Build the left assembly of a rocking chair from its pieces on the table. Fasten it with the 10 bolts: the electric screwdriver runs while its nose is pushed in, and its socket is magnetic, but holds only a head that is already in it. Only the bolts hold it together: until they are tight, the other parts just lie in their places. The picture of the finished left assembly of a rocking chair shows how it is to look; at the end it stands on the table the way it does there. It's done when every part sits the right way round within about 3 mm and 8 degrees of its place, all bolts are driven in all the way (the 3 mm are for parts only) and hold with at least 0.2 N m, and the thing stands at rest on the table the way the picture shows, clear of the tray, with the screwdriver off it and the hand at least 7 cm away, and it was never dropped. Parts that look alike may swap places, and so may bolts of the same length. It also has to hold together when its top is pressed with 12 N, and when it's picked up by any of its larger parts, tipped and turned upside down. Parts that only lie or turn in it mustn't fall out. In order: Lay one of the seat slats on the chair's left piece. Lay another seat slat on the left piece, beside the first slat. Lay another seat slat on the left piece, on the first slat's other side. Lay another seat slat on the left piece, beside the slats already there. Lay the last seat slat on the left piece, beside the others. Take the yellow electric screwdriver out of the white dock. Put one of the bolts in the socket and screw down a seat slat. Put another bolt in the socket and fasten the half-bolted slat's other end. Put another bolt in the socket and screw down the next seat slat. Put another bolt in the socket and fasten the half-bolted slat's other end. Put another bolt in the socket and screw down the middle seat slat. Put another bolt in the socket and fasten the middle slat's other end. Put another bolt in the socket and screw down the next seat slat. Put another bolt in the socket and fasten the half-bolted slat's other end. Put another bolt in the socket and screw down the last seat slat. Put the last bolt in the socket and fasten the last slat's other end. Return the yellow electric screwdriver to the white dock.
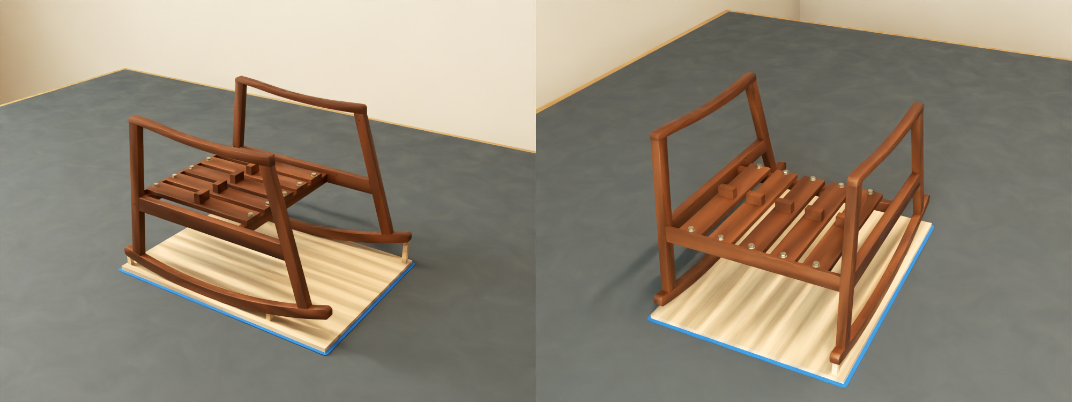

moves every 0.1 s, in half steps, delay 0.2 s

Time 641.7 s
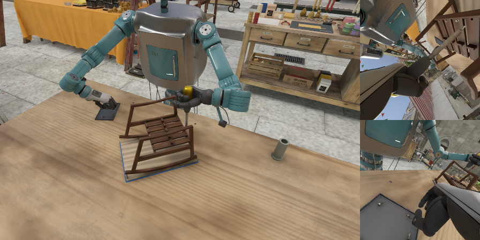C540 R412659455512598516599490488001t518535606i518559608m506543574e383614516 L496599390408503461539501408000t535437603i520464570m506465568e560619450

hold
hold
hold
L500500500
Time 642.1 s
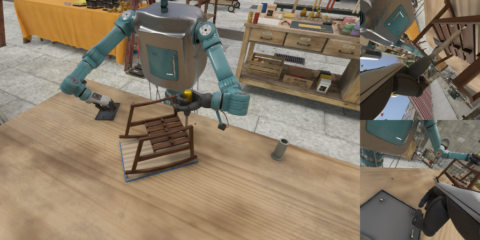C540 R412661455512598516599490488001t518535606i518559608m506543574e383615516 L496601390408503460540501408000t535437603i520464570m505465568e560620450

hold
Lm501489490
hold
hold
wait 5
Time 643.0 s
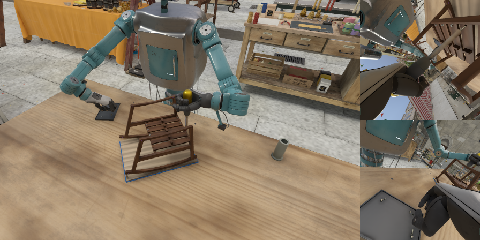C540 R412661455512598516599490488001t518535606i518559608m506543574e383615516 L496601390408503460540501408000t535437603i520464570m506465568e560620450

hold
hold
hold
Lm500489490
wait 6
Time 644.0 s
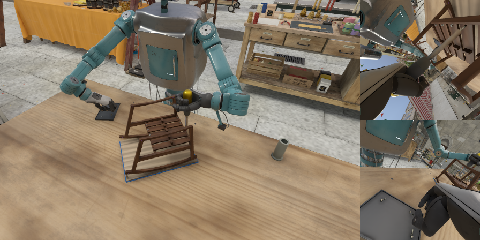C540 R412661455512598516599490488001t518535606i518559608m506543574e383615516 L496601390408503460540501408000t535437603i520464570m506465568e560620450

hold
hold
Lm499489490
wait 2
L499500502
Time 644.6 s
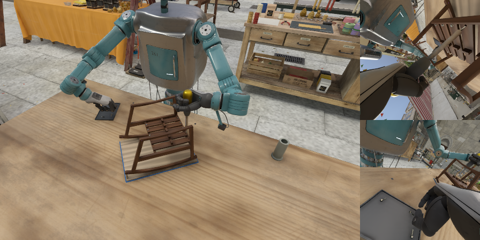C540 R412661455512598516599490488001t518535606i518559608m506543574e383615516 L496601390408503460540501408000t535437603i520464570m505465568e560620450

L497502503
L497502503
L497502501m501489490
L499502502
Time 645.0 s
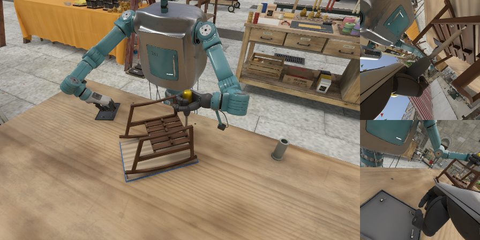C540 R412661455512598516599490488001t518535606i518559608m506543574e383615516 L495602390408504460540501408000t535437603i520464570m505465568e560621450

hold
L502502501
hold
L500502500
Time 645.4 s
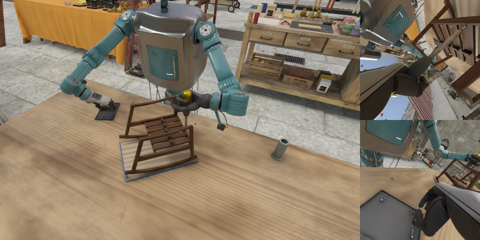C540 R412661455512598516599490488001t518535606i518559608m506543574e383615516 L495602390408503460540501408000t535437603i520464570m506465568e560621451

L500502500i503490486
L500504500
L500504500e506498500
hold
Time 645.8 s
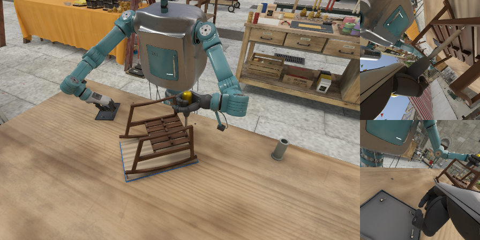C540 R412661455512598516599490488001t518535606i518559608m506543574e383615516 L495603390408503460540501408000t536437603i520464570m506465568e560621451

L500502500
L499502502
L499504502i502490487
hold
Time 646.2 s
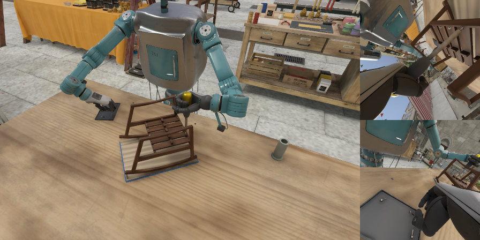C540 R412661455512598516599490488001t518535606i518559608m506543574e383615516 L495604390408504460540501408000t536437603i520464569m506465568e561621451

L500502500
Li501490486
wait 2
Lm499488490
hold
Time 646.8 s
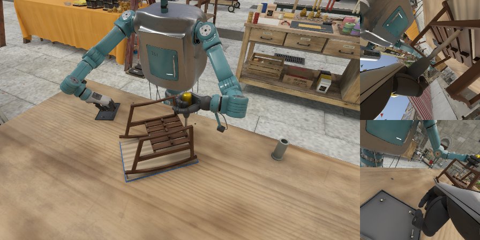C540 R412661455512598516599490488001t518535606i518559608m506543574e383615516 L495604390408504460540501408000t535437603i520464570m506465568e561621451

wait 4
Lm501489490
L500498500i502490486
L500496500
L498494499
